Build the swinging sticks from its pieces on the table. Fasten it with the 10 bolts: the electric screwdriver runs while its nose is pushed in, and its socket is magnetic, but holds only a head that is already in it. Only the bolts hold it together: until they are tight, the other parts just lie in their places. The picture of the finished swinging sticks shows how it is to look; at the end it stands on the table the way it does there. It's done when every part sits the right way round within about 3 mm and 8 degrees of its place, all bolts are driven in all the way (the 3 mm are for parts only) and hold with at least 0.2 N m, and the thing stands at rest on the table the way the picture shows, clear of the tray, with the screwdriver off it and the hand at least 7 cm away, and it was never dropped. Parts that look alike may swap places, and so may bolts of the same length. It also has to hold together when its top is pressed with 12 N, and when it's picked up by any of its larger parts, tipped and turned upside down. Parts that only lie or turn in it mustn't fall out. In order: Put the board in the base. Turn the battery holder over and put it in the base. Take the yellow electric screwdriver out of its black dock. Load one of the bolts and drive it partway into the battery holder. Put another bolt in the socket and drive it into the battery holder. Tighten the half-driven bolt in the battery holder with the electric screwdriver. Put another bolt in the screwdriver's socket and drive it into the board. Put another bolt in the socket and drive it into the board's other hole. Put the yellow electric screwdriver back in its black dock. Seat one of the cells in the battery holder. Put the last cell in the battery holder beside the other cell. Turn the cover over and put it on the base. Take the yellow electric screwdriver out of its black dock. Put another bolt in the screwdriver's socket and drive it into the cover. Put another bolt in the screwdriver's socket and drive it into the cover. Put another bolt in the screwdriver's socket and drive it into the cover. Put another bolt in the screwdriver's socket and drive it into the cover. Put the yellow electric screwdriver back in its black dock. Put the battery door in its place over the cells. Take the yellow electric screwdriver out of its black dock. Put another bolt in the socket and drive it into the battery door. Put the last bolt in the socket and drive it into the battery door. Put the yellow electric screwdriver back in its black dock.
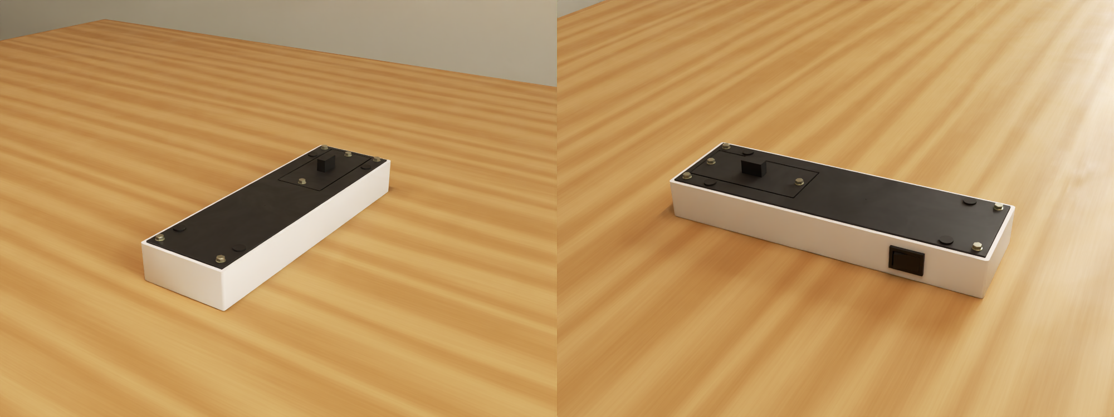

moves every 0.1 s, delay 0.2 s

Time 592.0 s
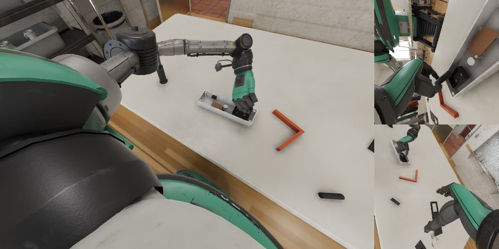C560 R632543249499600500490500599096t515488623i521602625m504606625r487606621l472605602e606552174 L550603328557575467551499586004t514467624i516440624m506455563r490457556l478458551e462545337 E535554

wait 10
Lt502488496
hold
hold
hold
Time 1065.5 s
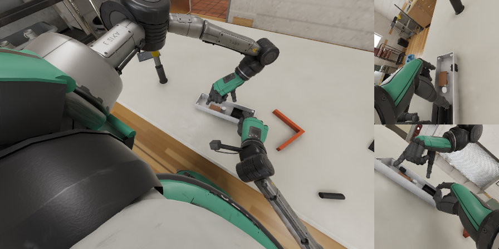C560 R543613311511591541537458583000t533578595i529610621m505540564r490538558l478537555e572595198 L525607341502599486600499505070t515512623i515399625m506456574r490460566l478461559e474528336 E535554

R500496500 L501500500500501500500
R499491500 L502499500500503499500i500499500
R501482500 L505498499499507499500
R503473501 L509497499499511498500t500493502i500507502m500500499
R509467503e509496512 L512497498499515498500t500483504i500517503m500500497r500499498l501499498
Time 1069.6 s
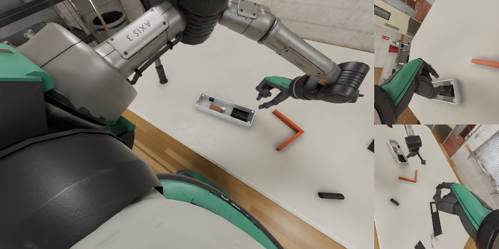C560 R635542246500600501490499600000t533578595i529610621m505540564r490538558l478537555e609552172 L564597328463593502494500400013t515473624i515434625m506457574r490460566l479461560e504517318 E535554

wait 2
B499498500
B497493500
B494487500
B491482500
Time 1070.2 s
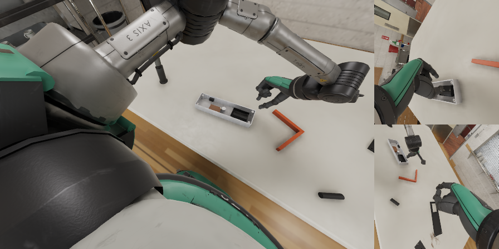C560 R632543250500600500490500600000t533578595i529610621m505540564r490538558l478537555e606553175 L560598331463593502495500400013t515473624i515434625m506457574r490460566l479461560e500518321 E535554

R501500497 B488477500
L500499499 B486472500
B484467500
B482463499
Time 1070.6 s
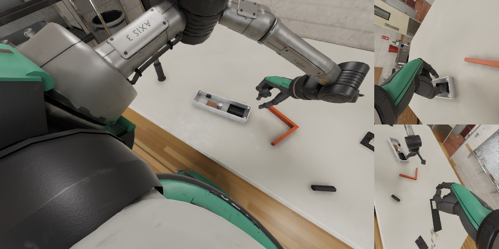C561 R632546244500600500490500600000t533578595i529610621m505540564r490538558l478537555e607555168 L561601326463593502494500400013t515473624i515434625m506457574r490460566l479461560e501521314 E535554

R501500499 B480459499
B478457500
B477455500
B476453500
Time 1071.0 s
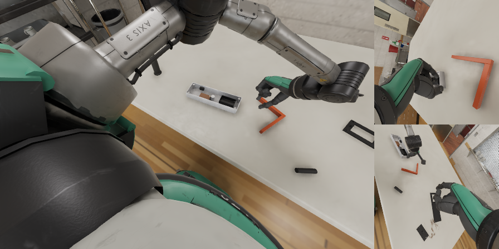C561 R635545244500600500489500599000t533578595i529610621m505540564r490538558l478537555e611555168 L563600325463593502495500400013t515473624i515434625m506457574r490460566l479461560e503520314 E535554

B476452499
B476452500
B477452499
B478453500
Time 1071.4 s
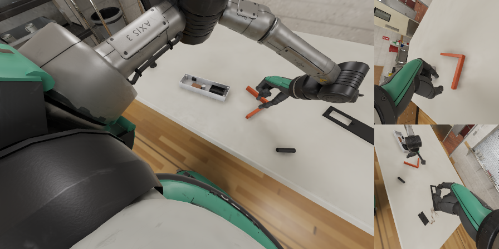C560 R629546244500600500491500600000t533578595i529610621m505540564r490538558l478537555e603555169 L558601327463593503493500400013t515473624i515434625m506457574r490460566l479461560e498521317 E535554

B478456499
B479459500
B481462500
B483465500
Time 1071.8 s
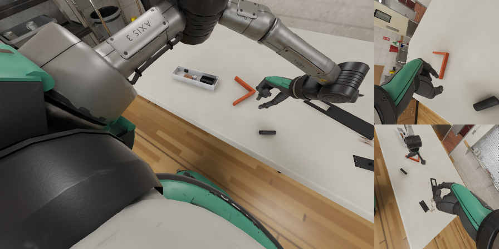C561 R634546240500600500491500600000t533578595i529610621m505540564r490538558l478537555e608556165 L564601322463593503493500400013t515473624i515434625m506457574r490460566l479461560e503521313 E535554

B485469499
B487474500
B490480500
B492485500
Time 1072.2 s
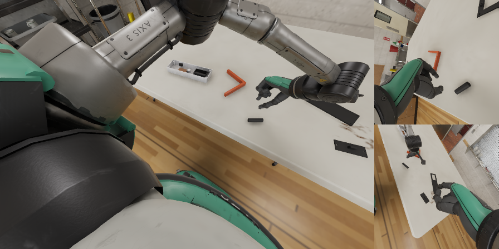C560 R635545241500600500492500600000t533578595i529610621m505540564r490538558l478537555e609554166 L565600324463593503493500400013t515473624i515434625m506457574r490460566l479461560e505520314 E535554

B495490500
hold
hold
hold
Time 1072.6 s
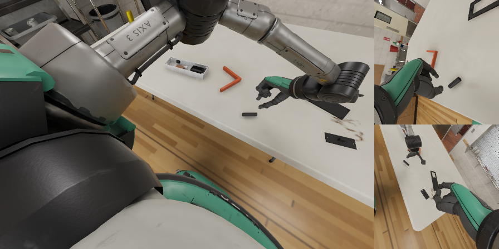C560 R632544245500600500491500600000t533578595i529610621m505540564r490538558l478537555e607554170 L562599327463593503494500400013t515473624i515434625m506457574r490460566l479461560e501519317 E535554

hold
hold
hold
hold
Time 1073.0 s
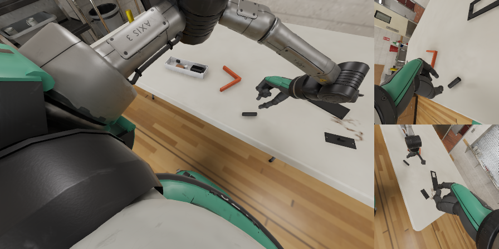C560 R632544245500600500491500600000t533578595i529610621m505540564r490538558l478537555e607554170 L562599327463593502494500400013t515473624i515434625m506457574r490460566l479461560e501519317 E535554

hold
hold
hold
hold
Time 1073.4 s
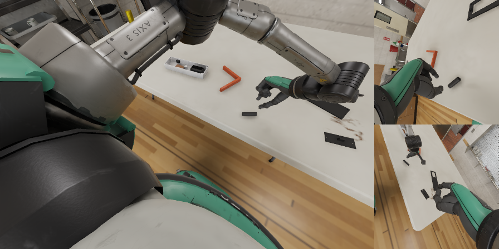C560 R632544245500600500491500600000t533578595i529610621m505540564r490538558l478537555e606554170 L561599327463593502494500400013t515473624i515434625m506457574r490460566l479461560e501519318 E535554

hold
L500501500
L500504500
L500509500
L500515501
L500520501e501518501
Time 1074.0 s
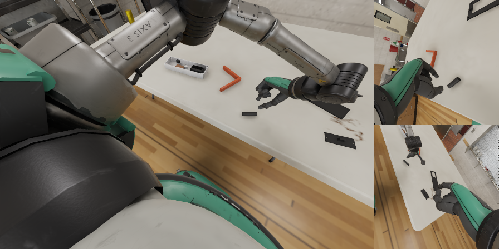C560 R632544245500600500491500600000t533578595i529610621m505540564r490538558l478537555e606554170 L562600327463593502494500400013t515473624i515434625m506457574r490460566l479461560e501520317 E535554

L499522500
L499521500e501520501
L500516500
L500510500500499500500e499513501
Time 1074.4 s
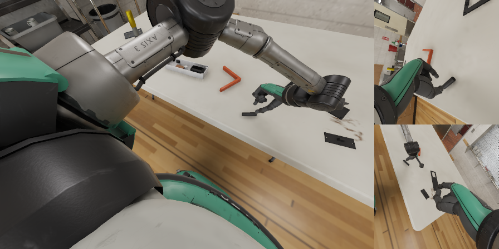C560 R632544245500600500491500600000t533578595i529610621m505540564r490538558l478537555e606554170 L561608328463593502494500400013t515473624i515434625m506457574r490460566l479461560e502525318 E535554

hold
hold
hold
hold
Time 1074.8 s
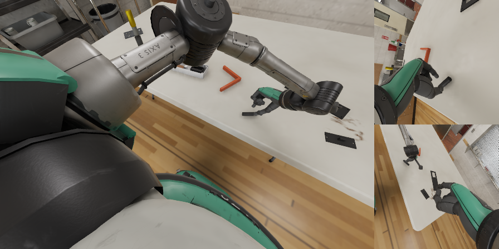C560 R632544245500600500491500600000t533578595i529610621m505540564r490538558l478537555e606553170 L561612328462593502495500400013t515473624i515434625m506457574r490460566l479461560e502530318 E535554

L500500500
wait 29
L499501500
L497504500500501500500
L495509501
L494513501500501499500
L493514501500501499500
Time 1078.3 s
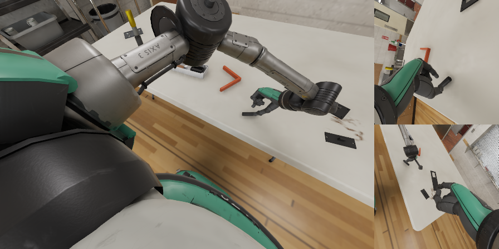C560 R632544245500600500491500600000t533578595i529610621m505540564r490538558l478537555e606553170 L561612328462593502494500400013t515473624i515434625m506457574r490460566l479461560e502530318 E535554

L493514500
L495511500
L497507500
L499503500
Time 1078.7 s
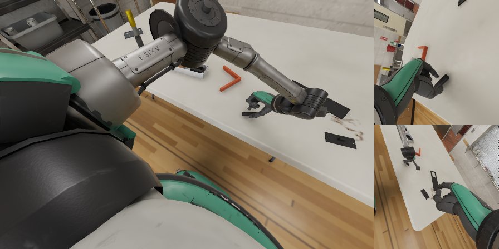C560 R632544245500600500491500600000t533578595i529610621m505540564r490538558l478537555e606553170 L559618328463593503493500400013t515473624i515434625m506457574r490460566l479461560e501533319 E535554

hold
hold
L499501500t501500500
hold
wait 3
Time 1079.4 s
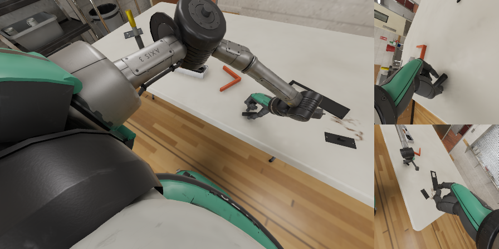C560 R632544245500600500491500600000t533578595i529610621m505540564r490538558l478537555e607553170 L558619328463593503493500400013t515473624i515433625m506457574r490460566l479461560e500533319 E535554

Lt501500500
hold
hold
hold
hold
hold
hold
Lt502500500
Li500499500
hold
hold
hold
hold
Li499499500
Li499499501
Li499500501
Li500501500
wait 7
Lt501500501
hold
hold
hold
hold
Lt501500500
hold
hold
hold
Lt500501499
hold
hold
hold
hold
Li500499500
hold
Lt500499501
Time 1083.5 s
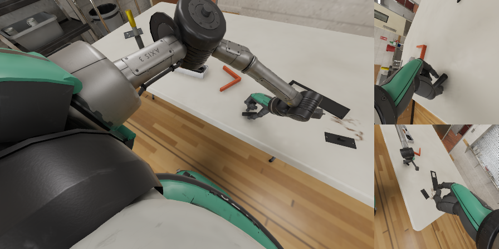C560 R632544245500600500491500600000t533578595i529610621m505540564r490538558l478537555e606553170 L558619328464593503493500400013t515473624i515433625m506456574r490460566l479461560e500533319 E535554

Lt500501501
Lt500497499i500504499m500500499r500500499
Lt501500500i500500501m499500500r499500500
Lt501500500i500499500
Lt500501501
L500501501
L501500504m501500500r501500500
L502500505500500501500
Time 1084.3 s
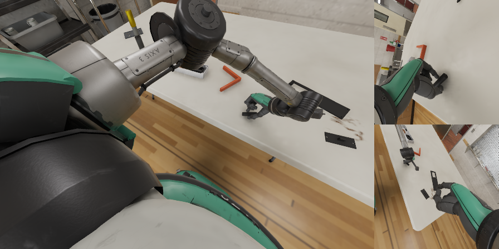C560 R632544245500600500491500600000t533578595i529610621m505540564r490538558l478537555e607553170 L558619328463593503493500400012t515473624i515435625m506457574r490460566l479461560e500533319 E535554

Lt501499500
L499500501
L495500500
L492500500
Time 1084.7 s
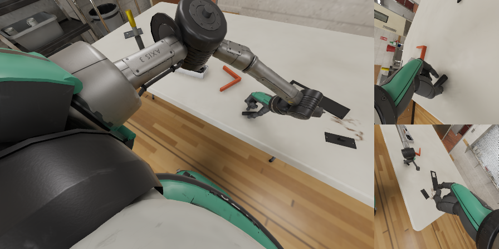C560 R632544245500600500491500600000t533578595i529610621m505540564r490538558l478537555e607553170 L559619329463593503493500400015t514474625i515433625m507456574r490460566l479461560e501534319 E535554

L490500500t501499499
L492500501
L495500501
hold
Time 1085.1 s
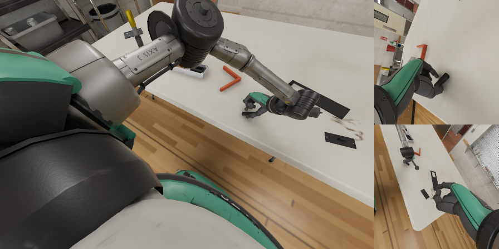C560 R632544245500600500491500600000t533578595i529610621m505540564r490538558l478537555e606553170 L557619329463593503493500400013t515473625i515433625m507456574r490460566l479461560e499533320 E535554

hold
Lt499500500
hold
Lt500501500
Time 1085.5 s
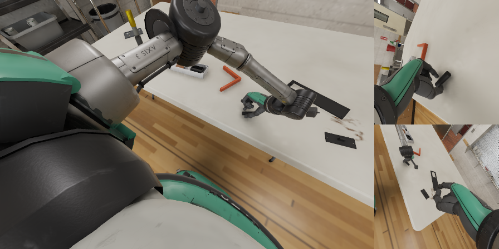C560 R632544245500600500491500600000t533578595i529610621m505540564r490538558l478537555e606553170 L555619330463593503493500400013t516473624i515433625m507456574r490460566l479461560e498532321 E535554

Lt500500501i500501500
Lt500496499i500505499m500500499r500500499l500500499
Lt500490498i501510498m500500497r500500497l501500497
L500500500t501486496i502513496
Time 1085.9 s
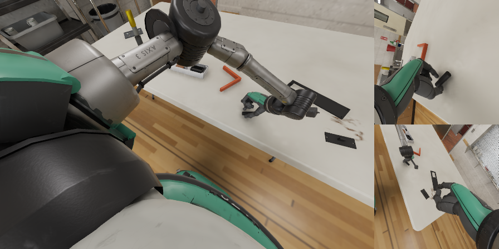C560 R632544245500600500491500600000t533578595i529610621m505540564r490538558l478537555e606553170 L555619330463593503493500400013t515473624i515433625m507456574r490460566l479461560e498533321 E535554

Lt501489497m500500497r500500497l501499497
Lt501492498i501508498m500500497r500500497l501500497
Lt501491498i501508498m500500497
Li501509498m500500497r500500497l500500498
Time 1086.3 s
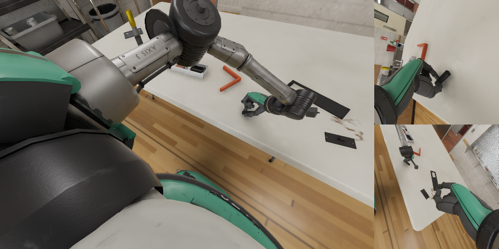C560 R632544245500600500491500600000t533578595i529610621m505540564r490538558l478537555e606553170 L555619330463593503493500400004t515467623i516440624m507456571r491460563l479461557e498533321 E535554

Lt501489497i501510497m500500497r499500497l500500498
Lm500500497l500500498
Lt501489497i502511497m500500497r500499498l500499498
Lm500500497r500499498
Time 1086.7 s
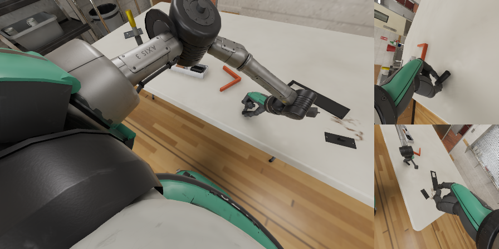C560 R632544245500600500491500600000t533578595i529610621m505540564r490538558l478537555e607553170 L555619330463593503493500400004t515467623i516440624m507456568r491460560l479460554e498533321 E535554

hold
Lm500499498r500499499l500499499
hold
Lr500498499
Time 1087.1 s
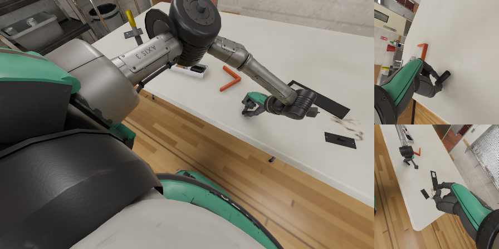C560 R632544245500600500491500600000t533578595i529610621m505540564r490538558l478537555e606553170 L555619330463593503493500400003t515466623i516440625m507456564r490460557l479459552e498532321 E535554

hold
hold
Lr499499499
Lt502489497
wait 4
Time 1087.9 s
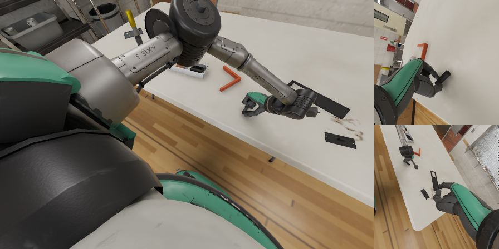C560 R632544245500600500491500600000t533578595i529610621m505540564r490538558l478537555e606553170 L555619330463593503493500400004t515466623i516440625m507455563r490457556l478459551e498532321 E535554

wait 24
Lt502489497
Li501511496
hold
hold
hold
hold
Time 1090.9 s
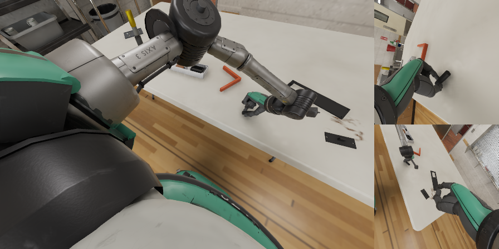C560 R632544245500600500491500600000t533578595i529610621m505540564r490538558l478537555e606553170 L555619330463593503493500400004t515467624i516440625m507455563r490457556l478459551e498532321 E535554

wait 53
L500499500
L500495500
L499489501
L498481502t501488496
L496476505500501501500
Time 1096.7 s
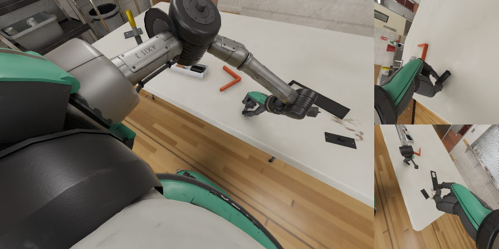C560 R632544245500600500491500600000t533578595i529610621m505540564r490538558l478537555e606553170 L555618330463593503493500400004t516467624i516440625m507455563r490457556l478459551e498532321 E535554

L492475512500502502500
L486480521500503503500
L479486530499504505500
L475492536499505506500
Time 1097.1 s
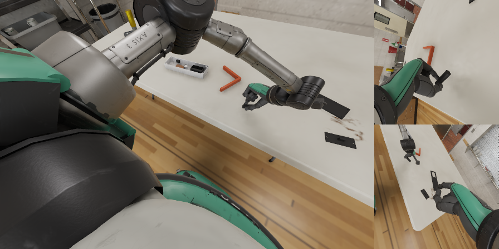C560 R632544245500600500491500600000t533578595i529610621m505540564r490538558l478537555e606553170 L553609333461592504491500400004t516467624i516440625m507455563r490457556l478459551e495527323 E535554

L474495540500505506500
L474496541500505506500
L473497541500506506500
L473498540500506506500
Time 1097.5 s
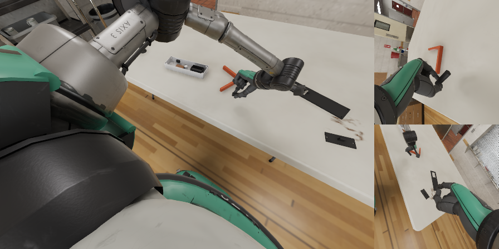C560 R632544245500600500491500600000t533578595i529610621m505540564r490538558l478537555e607553170 L544606346455589505485499401004t516467624i516440625m507455563r490457556l478459551e486522328 E535554

L472499540500506505500
L472498541500505505500
L472497541500506506500e477501507
L472498540500506506500e476507507
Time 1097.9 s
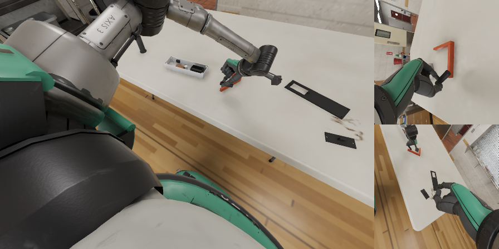C560 R632544245500600500491500600000t533578595i529610621m505540564r490538558l478537555e606553170 L531605364448585509477496403004t516466624i516440625m507455563r490457556l478459551e477520332 E535554

L472499539501506506500t500489496
L472499540501505505500e478506505
L472499540501505506500e478509504
L472500540500506506500
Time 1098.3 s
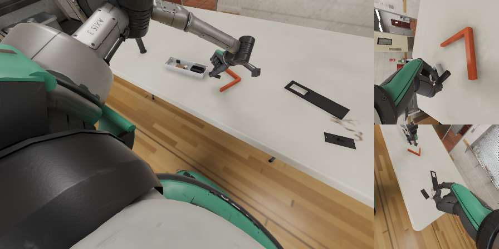C560 R632544245500600500491500600000t533578595i529610621m505540564r490538558l478537555e606554170 L520605381442580514469494405004t515467624i516440625m507455563r490457556l478459551e468522334 E535554

L472499540501506506500
L473500538501506505500
L475500535501505505500
L480501530501504504500e492508501
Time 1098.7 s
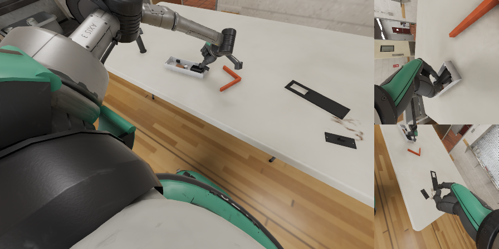C560 R632544245500600500491500600000t533578595i529610621m505540564r490538558l478537555e607553170 L509604397437575518463491408004t515467623i516440625m507455563r490457556l478459551e461524336 E535554

L486501521501503503500
L492501513e494508500
L497499506
hold
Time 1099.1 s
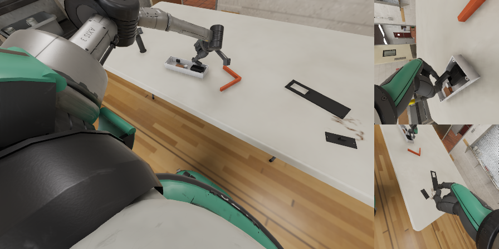C560 R632544245500600500491500600000t533578595i529610621m505540564r490538558l478537555e607553170 L501604408434571522459490409004t515467623i516440625m507455563r490457556l478459551e458527336 E535554

L500499499500501500500t502489497
hold
hold
hold
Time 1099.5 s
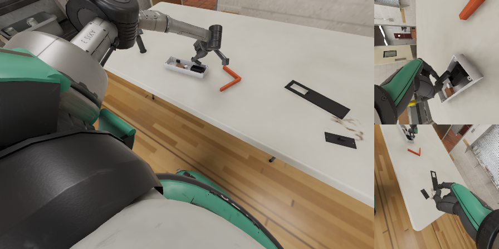C560 R632544245500600500491500600000t533578595i529610621m505540564r490538558l478537555e607553170 L501604409434571523458490410004t515467623i516440625m507455563r490457556l478459551e457528336 E535554

hold
Lt501488496
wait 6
Li502511496
hold
hold
hold
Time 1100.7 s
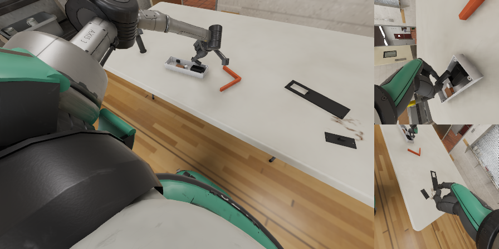C560 R632544245500600500491500600000t533578595i529610621m505540564r490538558l478537555e607553170 L501604409434571523458490410004t516466624i516440625m507455563r490457556l478459551e457528336 E535554

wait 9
Lt500489496
hold
hold
Lt501489497
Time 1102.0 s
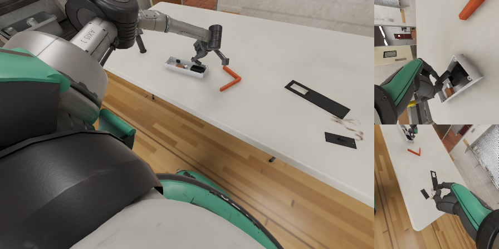C560 R632544245500600500491500600000t533578595i529610621m505540564r490538558l478537555e607553170 L501604409434571523458490410004t516467623i516440625m507455563r490457556l478459551e457528336 E535554

hold
hold
hold
hold
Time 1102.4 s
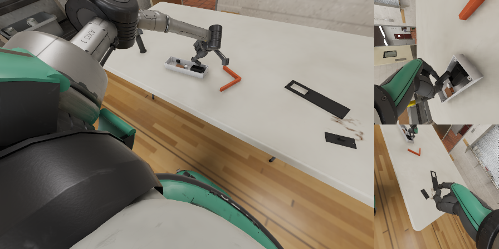C560 R632544245500600500491500600000t533578595i529610621m505540564r490538558l478537555e607553170 L501604409434571523458490410004t515467624i516441624m507455563r490457556l478459551e457528336 E535554

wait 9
Lt502488497
hold
Lt502488496
hold
hold
hold
